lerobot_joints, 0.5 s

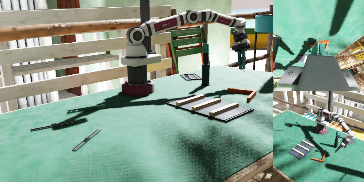R joints -66 70 36 -63 106 -64, 324 424 107, 37 -39 -84, 92 25 29, 6. Camera 1165 -851 396, -78 56 -26, 60 80 -5
{"j1.pos": -65.9, "j2.pos": 70.2, "j3.pos": 36.5, "j4.pos": -63.1, "j5.pos": 105.7, "j6.pos": -63.5, "grip.pos": 8}

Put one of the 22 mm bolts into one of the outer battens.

{"j1.pos": -58.3, "j2.pos": 66.9, "j3.pos": 51.4, "j4.pos": -74.3, "j5.pos": 94.0, "j6.pos": -67.8, "grip.pos": 0}
